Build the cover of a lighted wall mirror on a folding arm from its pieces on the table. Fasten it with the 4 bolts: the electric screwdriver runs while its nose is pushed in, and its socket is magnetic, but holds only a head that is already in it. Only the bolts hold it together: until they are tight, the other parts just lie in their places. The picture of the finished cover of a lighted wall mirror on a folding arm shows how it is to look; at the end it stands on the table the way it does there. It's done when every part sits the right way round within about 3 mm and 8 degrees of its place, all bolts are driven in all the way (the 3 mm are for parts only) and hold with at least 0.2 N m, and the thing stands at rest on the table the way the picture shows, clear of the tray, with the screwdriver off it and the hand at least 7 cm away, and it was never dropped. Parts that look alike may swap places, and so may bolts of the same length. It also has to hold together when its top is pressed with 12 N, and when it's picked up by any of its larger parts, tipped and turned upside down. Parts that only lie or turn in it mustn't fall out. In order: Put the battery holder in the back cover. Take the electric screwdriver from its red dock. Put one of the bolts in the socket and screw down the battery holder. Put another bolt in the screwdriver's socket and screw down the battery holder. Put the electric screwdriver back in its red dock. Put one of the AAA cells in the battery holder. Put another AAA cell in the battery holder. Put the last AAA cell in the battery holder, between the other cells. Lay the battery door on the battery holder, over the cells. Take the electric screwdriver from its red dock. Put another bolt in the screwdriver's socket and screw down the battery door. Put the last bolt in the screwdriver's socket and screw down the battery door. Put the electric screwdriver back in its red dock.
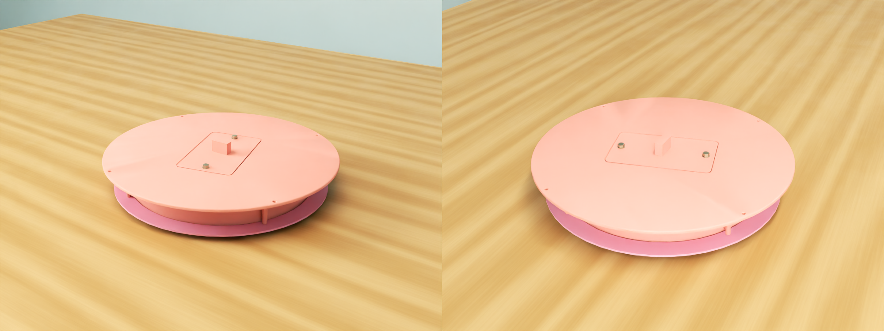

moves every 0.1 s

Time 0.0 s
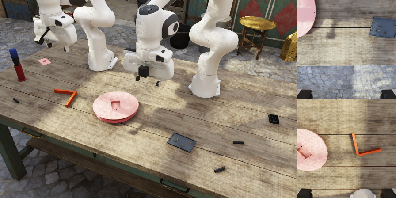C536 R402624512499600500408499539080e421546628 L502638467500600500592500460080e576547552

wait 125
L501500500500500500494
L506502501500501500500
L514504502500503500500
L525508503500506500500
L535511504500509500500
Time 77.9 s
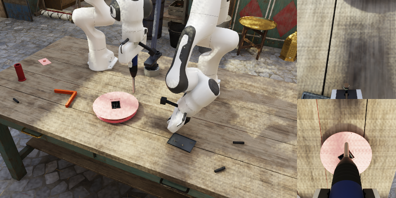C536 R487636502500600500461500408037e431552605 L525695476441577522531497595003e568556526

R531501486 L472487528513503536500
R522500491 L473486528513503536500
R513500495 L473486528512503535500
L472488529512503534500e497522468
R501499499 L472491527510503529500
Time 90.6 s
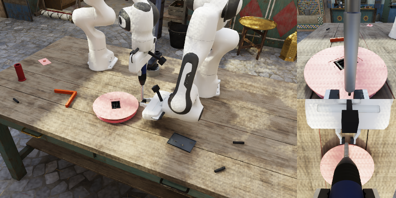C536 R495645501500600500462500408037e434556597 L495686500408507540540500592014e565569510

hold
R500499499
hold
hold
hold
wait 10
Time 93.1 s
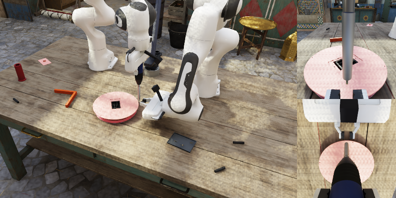C536 R491645502500600499462499408037e432554600 L495686500408507540540500592014e565568510

R464510514 L496501501499500497509
R460515515 L491503502497500494500
R458518514501501500500 L486507504495500490497
R462518513 L482509506494500486500
R470518510 L480510508493500483500
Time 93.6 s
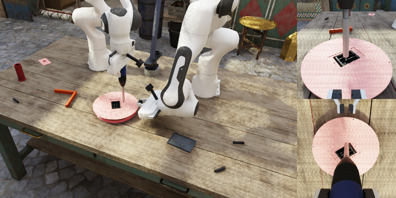C536 R470654510500600500461500408037e428550609 L490689501411522539540500592010e561566515

R479517507 L478510508492500482497
R487515503 L478511508492500484500
R493512501 L479512508493500486497
R496510501 L483513507495500491500
R498507500 L486512506497500495500
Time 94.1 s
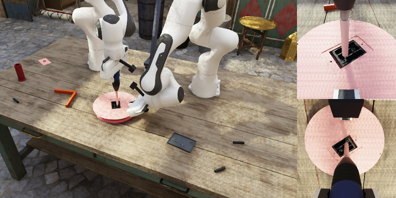C536 R463662512500600500461500408037e427551607 L479695505420548535541500591000e554564522

L491511503
L494508502
L499505500
R500499500 L500503501
L501502501
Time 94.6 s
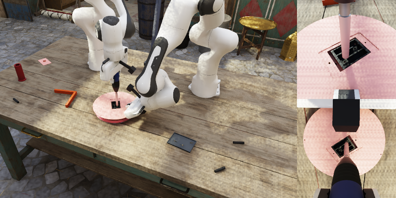C536 R463663512500600500461500408037e427551607 L476698506421550535540500591000e551566521

L500503501
hold
L500502500
L500502500
hold
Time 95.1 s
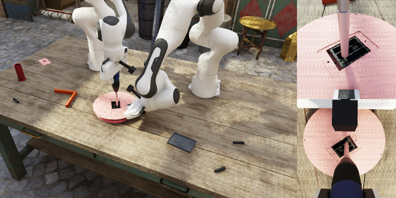C536 R463663512500600500461500408037e427551607 L476700506421550535540500592000e551567520

L500502500
L501503500
hold
hold
hold
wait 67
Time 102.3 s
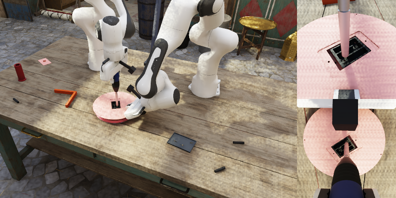C536 R463663512500600500461500408037e427551607 L476700506421550535540501592000e551567520

hold
hold
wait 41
R501500499
hold
R501501499
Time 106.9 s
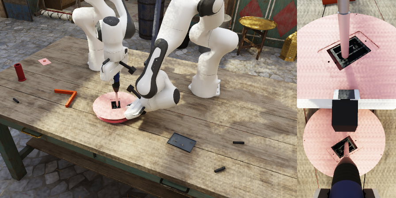C536 R463663511500600500461500408037e427551606 L476700506421550535540501592000e551567520

R501501499
R500502499
R500502499
R500502500
R500502500
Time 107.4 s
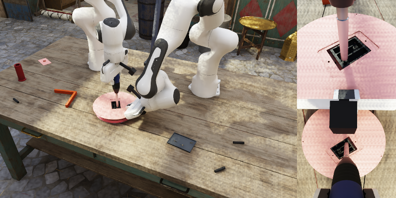C536 R463665511500600500461500408037e427551605 L476700506421550535540501592000e551567520

hold
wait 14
R500500500
R500501500
R500502500
R500503500
